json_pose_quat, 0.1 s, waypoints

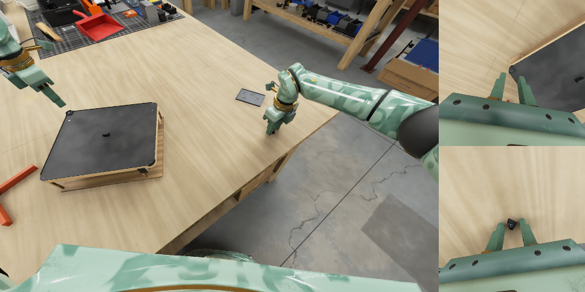R 592 -159 775, 0 0 -100, 66 -75 0, 32. L 541 563 900, 0 1 -100, -50 -87 0, 27. Base. Camera 172 7 1276, 54 5 -84, 9 -100 0
{"right": {"position": [0.592, -0.159, 0.775], "rotation": [0.000, -0.936, -0.353, 0.000], "gripper": 0.032}, "left": {"position": [0.541, 0.563, 0.900], "rotation": [0.003, -0.966, 0.259, 0.002], "gripper": 0.027}, "base": [0.000, 0.000, 0.000]}

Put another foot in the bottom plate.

{"right": {"position": [0.594, -0.159, 0.774], "rotation": [0.005, -0.935, -0.355, -0.002]}, "left": {"position": [0.542, 0.563, 0.901], "rotation": [0.000, -0.965, 0.261, 0.004]}}
